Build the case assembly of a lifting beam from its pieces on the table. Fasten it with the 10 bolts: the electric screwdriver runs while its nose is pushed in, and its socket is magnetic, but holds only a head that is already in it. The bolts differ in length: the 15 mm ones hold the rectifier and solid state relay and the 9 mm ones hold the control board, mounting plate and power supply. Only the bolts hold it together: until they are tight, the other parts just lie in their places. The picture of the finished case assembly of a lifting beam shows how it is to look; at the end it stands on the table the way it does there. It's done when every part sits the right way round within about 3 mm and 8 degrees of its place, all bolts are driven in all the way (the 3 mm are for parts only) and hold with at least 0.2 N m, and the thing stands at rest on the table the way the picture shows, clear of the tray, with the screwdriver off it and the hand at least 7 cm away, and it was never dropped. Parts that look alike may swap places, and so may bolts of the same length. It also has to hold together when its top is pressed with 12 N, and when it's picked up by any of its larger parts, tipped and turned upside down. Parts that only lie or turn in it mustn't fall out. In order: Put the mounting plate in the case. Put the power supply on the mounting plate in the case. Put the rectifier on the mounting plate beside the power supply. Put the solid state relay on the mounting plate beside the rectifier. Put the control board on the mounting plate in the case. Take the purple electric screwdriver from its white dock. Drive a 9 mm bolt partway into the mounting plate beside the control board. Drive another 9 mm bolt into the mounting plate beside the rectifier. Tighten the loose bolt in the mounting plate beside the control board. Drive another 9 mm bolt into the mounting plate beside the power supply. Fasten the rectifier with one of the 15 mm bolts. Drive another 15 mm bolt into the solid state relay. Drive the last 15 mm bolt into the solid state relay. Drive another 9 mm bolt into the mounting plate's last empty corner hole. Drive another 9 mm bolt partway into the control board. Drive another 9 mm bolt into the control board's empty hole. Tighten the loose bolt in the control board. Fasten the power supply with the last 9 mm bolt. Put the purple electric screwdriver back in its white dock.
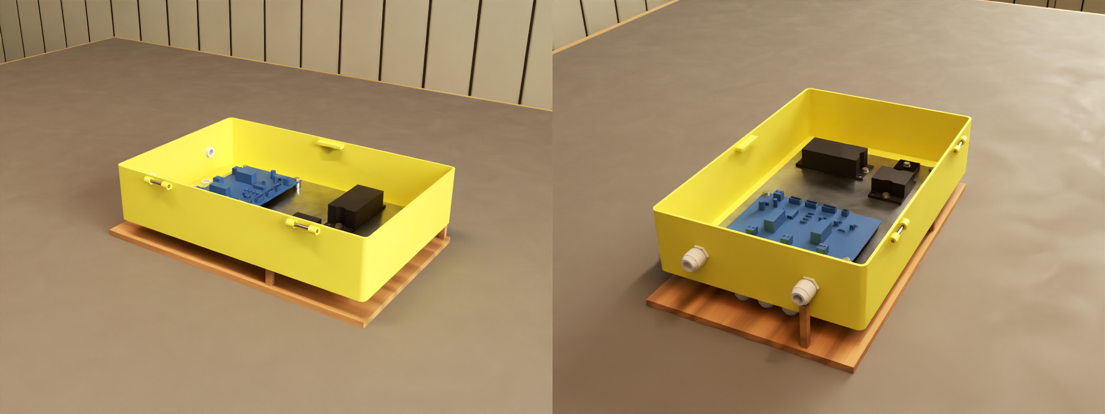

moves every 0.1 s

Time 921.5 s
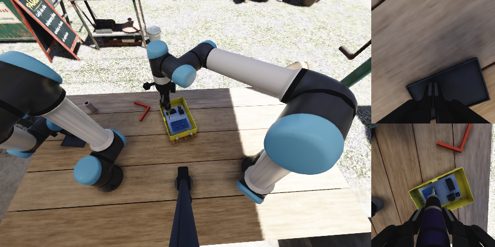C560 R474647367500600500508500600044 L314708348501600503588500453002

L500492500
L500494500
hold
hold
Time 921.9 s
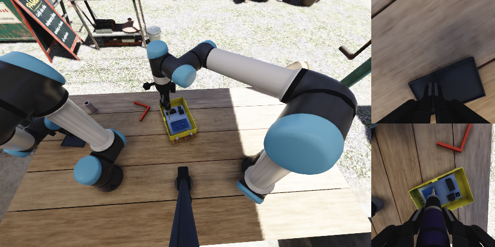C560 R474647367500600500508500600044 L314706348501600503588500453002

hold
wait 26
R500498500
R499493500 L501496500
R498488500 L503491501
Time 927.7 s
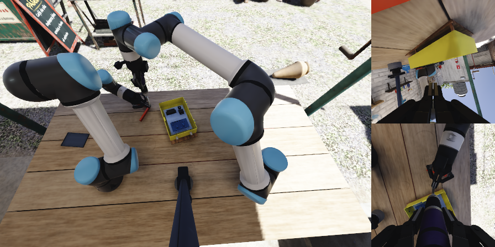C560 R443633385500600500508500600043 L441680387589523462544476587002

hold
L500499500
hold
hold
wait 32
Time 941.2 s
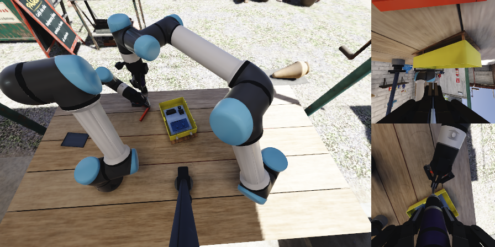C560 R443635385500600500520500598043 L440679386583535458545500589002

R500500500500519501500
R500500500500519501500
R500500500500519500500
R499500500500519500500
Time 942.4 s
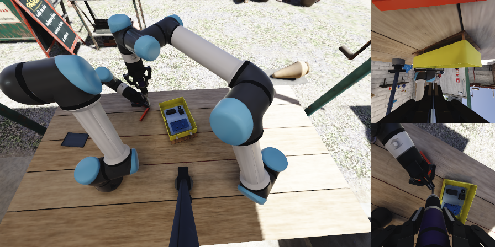C560 R443635385500600500588500547043 L440679386583535458545500589002

R500499500500518500500
R500499500500518500500
R500499500500518501500
R500499500500509501500
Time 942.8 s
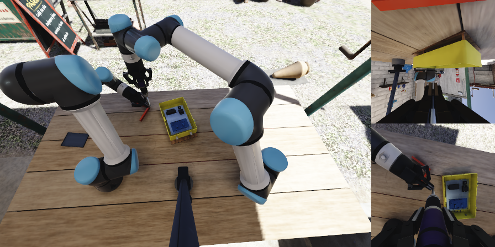C560 R443635385500600500597500523043 L440679386583535458545500589002

R500499500500495501500
R500499500500491500500
hold
hold
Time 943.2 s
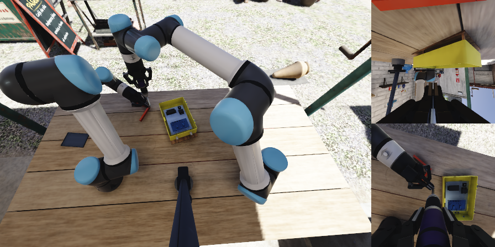C560 R443635385500600500595500531043 L440679386583535458545500589002

hold
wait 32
L500500500500500500514
L500501500500500500507
hold
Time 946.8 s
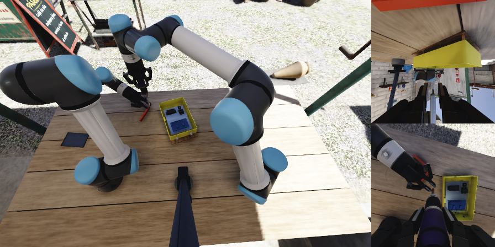C560 R443635385500600500595500531043 L440680386583535458545500589020

hold
hold
L496499502
L489498506
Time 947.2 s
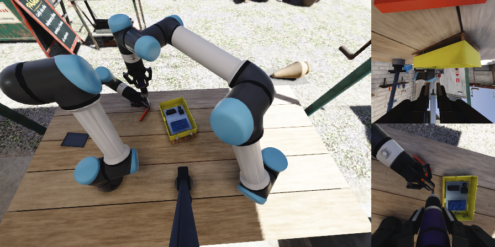C560 R443635385500600500595500531043 L439679387583535458545500589013

L486498509502503502500
L488497509506507504500
R500497500 L492497509511512508500
R501493500 L495497509517517513500
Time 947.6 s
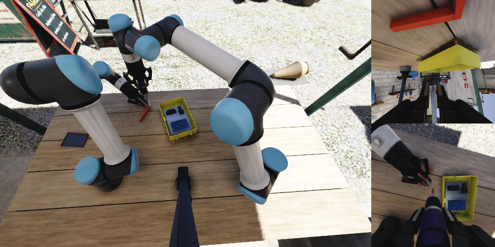C560 R443634385500600500595500531043 L434678391574548452557494582013

R506494501 L497497509521520516500
R513498503 L498497509522520517500
R523504505 L498496510523519518500
R532508506 L498495510523518519500
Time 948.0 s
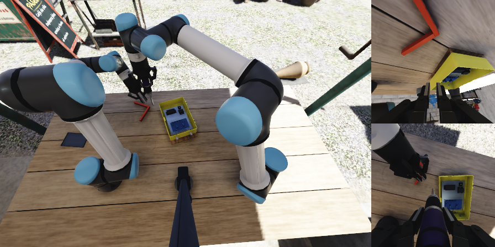C560 R450635387500600500595500531043 L433677395544578456580488559013

R539511508 L498495510524516519500
R542514508 L499496511526515519500
R544515508 L500495511526513518500
R544516507 L500494510525511517500
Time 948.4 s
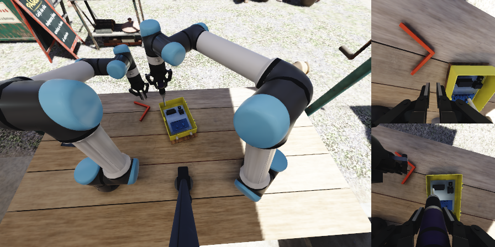C560 R469642390499600500595501531043 L432675400514597482593494537013

R539517507 L500494510521508514500
R532518506 L500495509515505510500
R522518503 L500497506508503506500
R513518502
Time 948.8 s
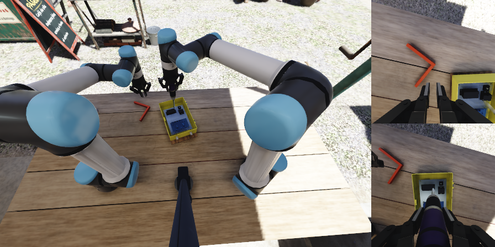C560 R481651392499600500595501531043 L432673403500600499596500529013

R505516500
R501515500 L500500500501500500500
R500510500
hold
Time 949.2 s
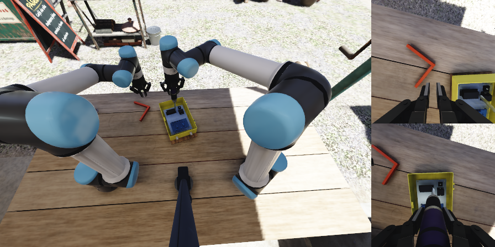C560 R482656393500600500595500531043 L432673403500600500596500529013

hold
hold
hold
hold
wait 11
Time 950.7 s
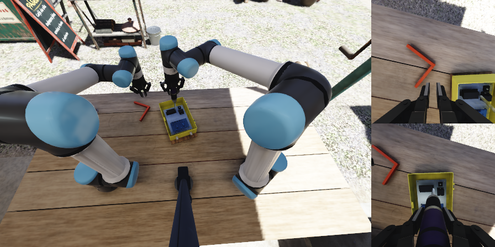C560 R482656393500600500595500531043 L432673403500600500596500529013

hold
hold
hold
hold
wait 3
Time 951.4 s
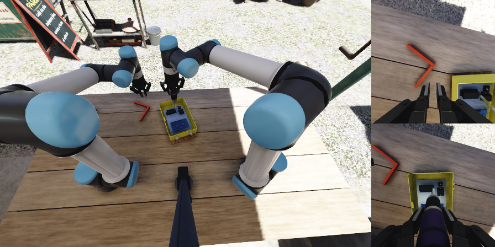C560 R482656393500600500595500531043 L432673403500600500596500529013

hold
hold
R500500500
R500502500
R499503500
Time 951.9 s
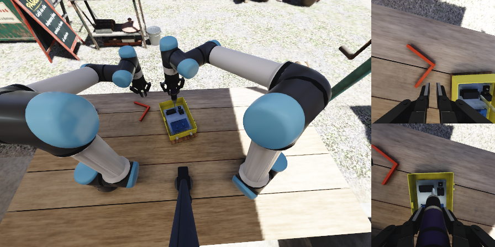C560 R482657393500600500595500531043 L432673403500600500596500529013

R499504500
R499503500
R500503500
R500499500
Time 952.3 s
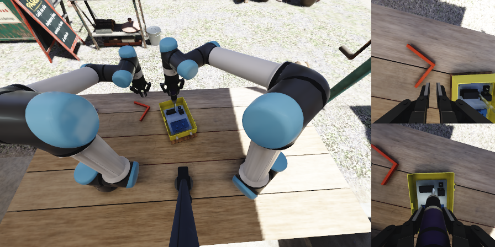C560 R481658393500600500595500531043 L432673403500600500596500529013

hold
hold
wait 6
R500500500
R500502500
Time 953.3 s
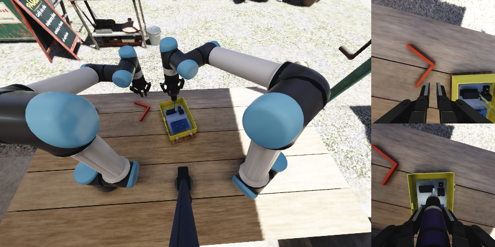C560 R482658393500600500595500531043 L432673403500600500596500529013

R499503500
R500499500
R500498500
hold
